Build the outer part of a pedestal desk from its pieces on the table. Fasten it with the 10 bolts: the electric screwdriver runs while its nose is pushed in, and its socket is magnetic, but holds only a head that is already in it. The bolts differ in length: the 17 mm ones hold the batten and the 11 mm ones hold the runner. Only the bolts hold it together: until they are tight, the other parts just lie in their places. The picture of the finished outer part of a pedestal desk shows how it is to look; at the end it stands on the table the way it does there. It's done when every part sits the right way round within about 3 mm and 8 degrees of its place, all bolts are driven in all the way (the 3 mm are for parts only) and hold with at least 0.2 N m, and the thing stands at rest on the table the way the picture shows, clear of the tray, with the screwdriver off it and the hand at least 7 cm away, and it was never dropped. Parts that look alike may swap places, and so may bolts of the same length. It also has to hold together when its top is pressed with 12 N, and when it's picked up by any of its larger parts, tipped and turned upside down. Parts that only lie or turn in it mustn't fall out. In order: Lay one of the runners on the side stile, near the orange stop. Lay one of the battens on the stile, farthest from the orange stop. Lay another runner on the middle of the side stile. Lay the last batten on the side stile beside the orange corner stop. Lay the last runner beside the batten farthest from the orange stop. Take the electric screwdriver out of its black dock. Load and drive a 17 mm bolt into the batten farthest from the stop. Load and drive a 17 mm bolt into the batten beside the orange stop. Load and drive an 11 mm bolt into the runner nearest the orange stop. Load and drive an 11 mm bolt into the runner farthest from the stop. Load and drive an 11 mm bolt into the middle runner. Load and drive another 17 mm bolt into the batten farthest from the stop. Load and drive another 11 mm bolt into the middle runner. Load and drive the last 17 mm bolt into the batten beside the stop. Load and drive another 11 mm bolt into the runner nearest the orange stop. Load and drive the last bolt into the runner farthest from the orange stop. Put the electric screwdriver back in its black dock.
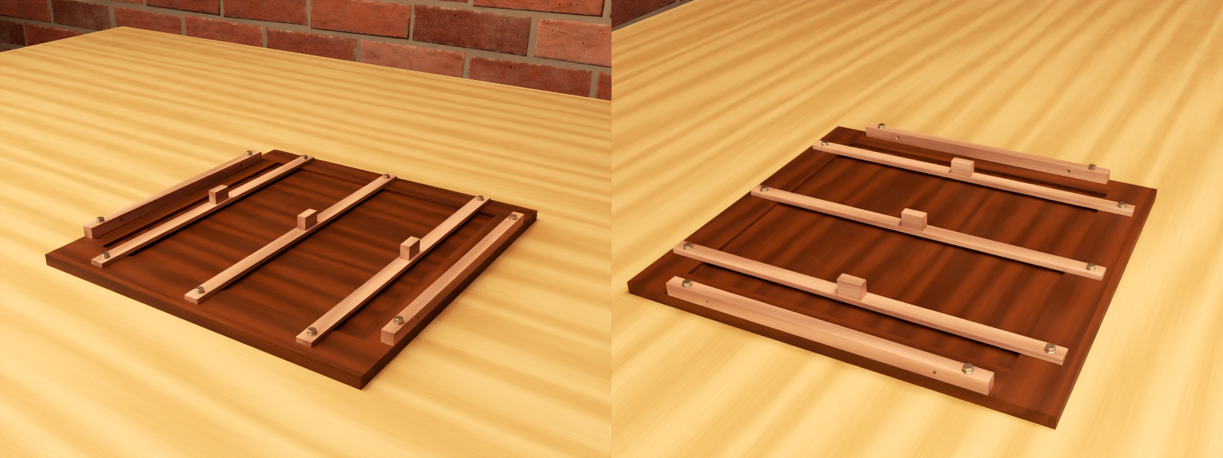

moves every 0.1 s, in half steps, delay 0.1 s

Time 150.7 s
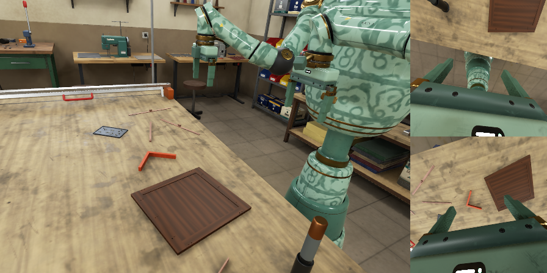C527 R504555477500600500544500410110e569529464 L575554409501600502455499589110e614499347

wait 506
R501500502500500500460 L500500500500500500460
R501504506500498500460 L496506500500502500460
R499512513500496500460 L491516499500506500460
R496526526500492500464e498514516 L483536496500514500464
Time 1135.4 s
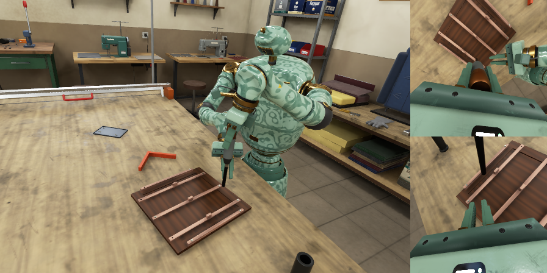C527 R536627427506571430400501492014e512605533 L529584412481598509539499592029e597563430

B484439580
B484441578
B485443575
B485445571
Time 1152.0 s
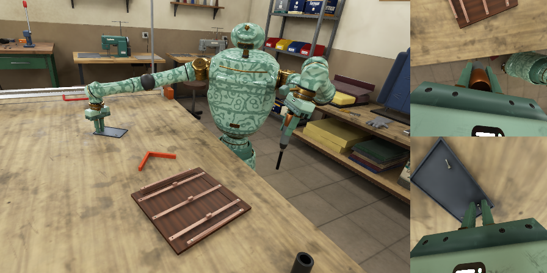C527 R377646536500600500443500418014e429589586 L579584441479598499489499599029e630563494

R501502502
R501498502
hold
hold
hold
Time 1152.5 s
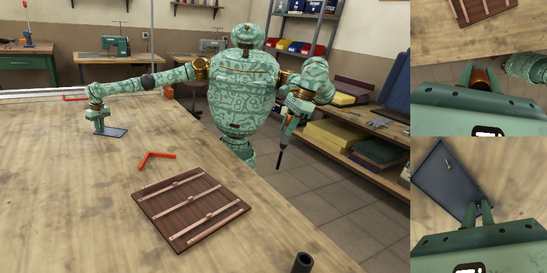C527 R377646536500600500443500418014e429589586 L579584441479598499489499599029e630563494

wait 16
R500498500500500500493
R501498502
hold
hold
hold
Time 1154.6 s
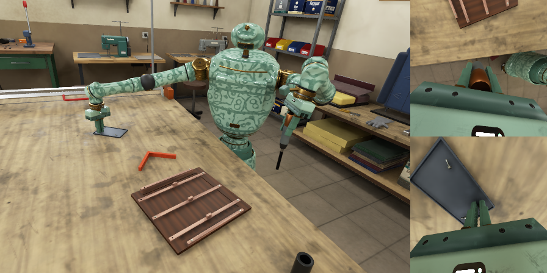C527 R378646536500600500443500418007e429589586 L579584441479598499489499599029e630563494

hold
R503498501
R507498501
R512498502
R512498502
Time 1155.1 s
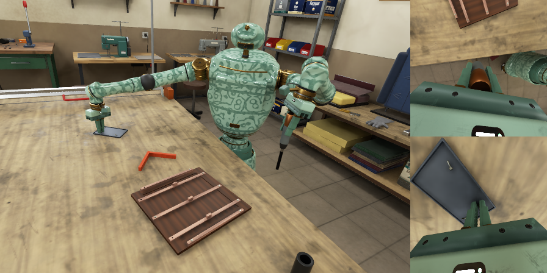C527 R378646536500600500443500418007e429589587 L579584441479598499489499599029e630563494

R509498501
hold
R503498501498500501504
hold
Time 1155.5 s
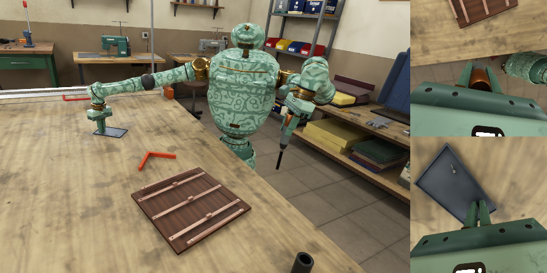C527 R380646536500600500443500418007e429589589 L579584441479598499489499599029e630563494

hold
hold
R499500503
R492500508
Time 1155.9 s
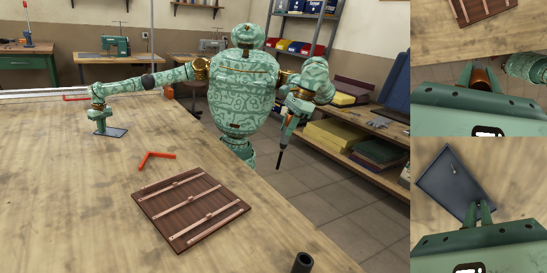C527 R380646536499600500443499418011e429589590 L579584441479598499489499599029e630563494

R489498511
R489498511
R492500508
R495500504
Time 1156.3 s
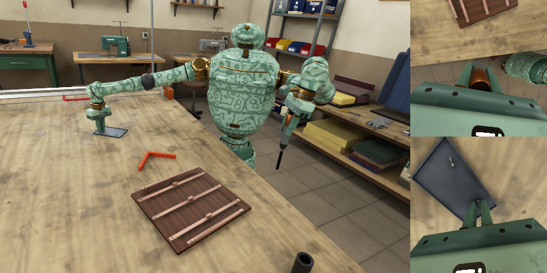C527 R378646538500600499443499418011e429589590 L579584441479598499489499599029e630563494

hold
hold
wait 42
R501498502500500500489 L495496504500498500500
L486496508503496501500
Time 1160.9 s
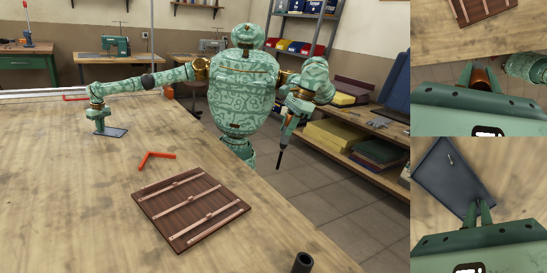C527 R377646538499600500443499418011e429589589 L579584441479598499489499599029e630563494

R500498500 L470494517507490501500
L451494527510482502500
R501494502 L433492537512476503500
R503484501 L420490543518472506500
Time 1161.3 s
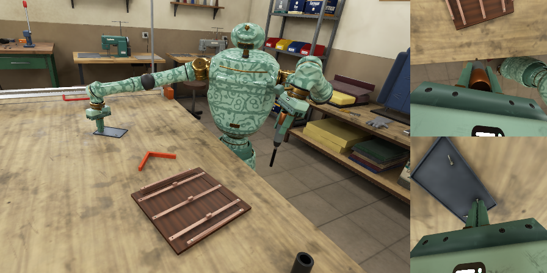C527 R378646538500600500443499418002e429589589 L572584444478598502480494598029e627562494

R514472496498498496500 L415488545518470507500
R535460490498498490500 L413492546517470508500
R560460479496496484500 L414494548515470509500
R579470466493494479500 L411494546515470511500
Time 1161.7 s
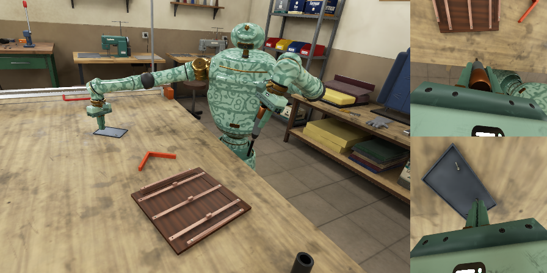C527 R381640537502600499443500417002e428587591 L554583453473596509460480590029e619559494

R589482460492494477500 L410494545515470511500
R592488461492496477500 L407494542515470511500
R595490462492496475500 L407492542514470513500
R597488461492494475500 L409494541513470514500
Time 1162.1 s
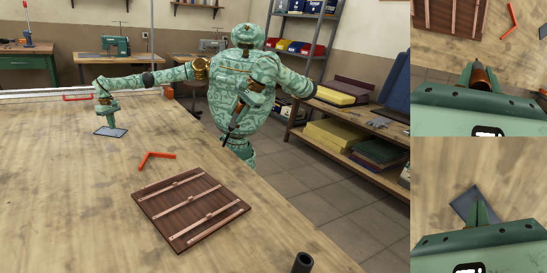C527 R399636528517598494447504415002e428587593 L534582462463592513443467575029e609558494

R598486459490494476500 L411494540513470516500
R599484456490496476500 L411492540512470517500
R595486457490496476500 L417492540509472516500
R591486459490494476500 L429496539508474514500
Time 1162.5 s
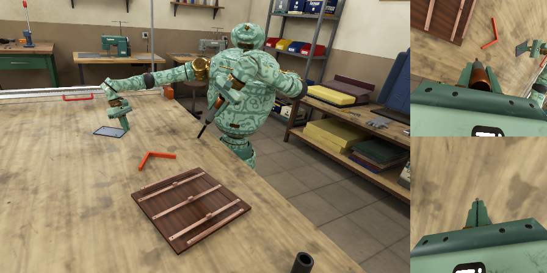C527 R420633520534593489451507413002e428589593 L513581471451586512432454556029e601560496

R591484459491494478500 L442502533507480512500
R590482457491496478500 L456510523504486509500
R590482457488496477500e512526477 L468514518502492506500
R590484462488496477500 L481512510
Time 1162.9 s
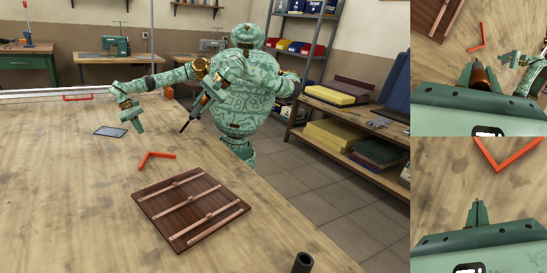C527 R440630510549586484456509411002e430592589 L500582477443582508428446543029e596562497

R591486464489496479500 L492508506
R589482460489496479500
R584482462490496481500
R574484469490496482500e522528475
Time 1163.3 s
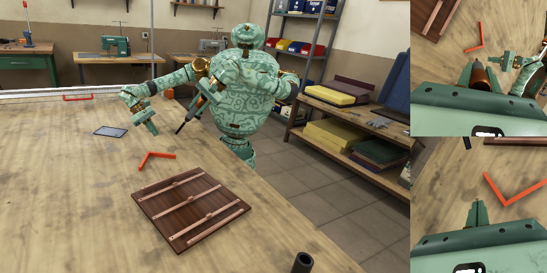C527 R459627502563575479460508409002e433598584 L497585479442581507428445541029e594563498

R562488476492498486500
R550492481493498488500
R537492484496498491500
R524494490498500494500
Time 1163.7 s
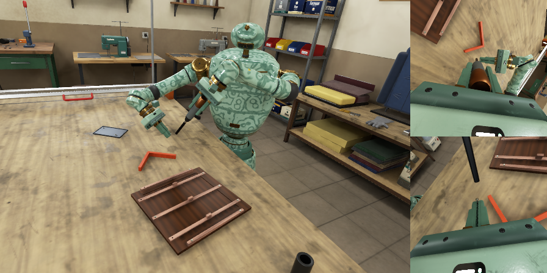C527 R473624496571566477463507407002e437603579 L497585479442581507428445541029e594563498

R514496496
L501496502
hold
hold
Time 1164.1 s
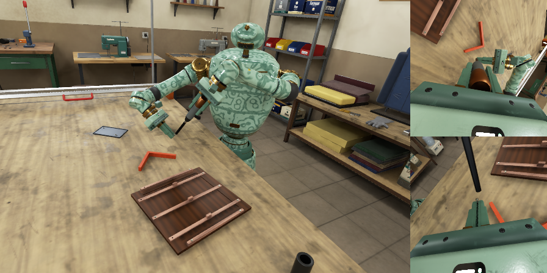C527 R477624494573564476463507407002e438604578 L497585479442581507428445541029e594563498

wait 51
L497500508
L493504514
L494504516
L499502513
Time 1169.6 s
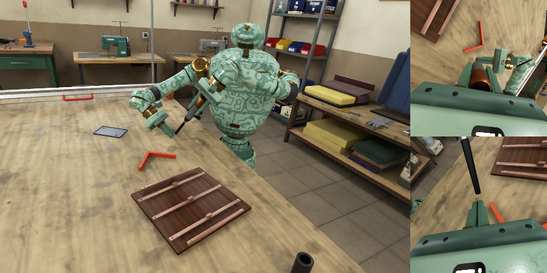C527 R477624494573564476463507407002e438604578 L496586480442581507428445541029e594563498

R501496502 L501502508
L500504504
L498506501
L497506497
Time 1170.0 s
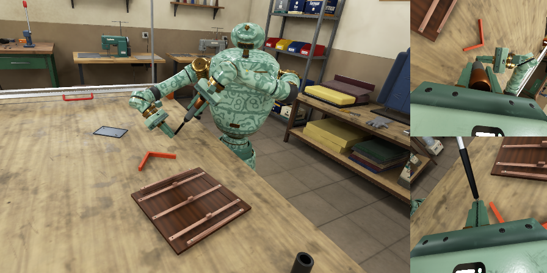C527 R477623494573564476463507407002e438603578 L496587482442581507428445541029e594564498

L499502503
L502498510
L498498505
L494498496
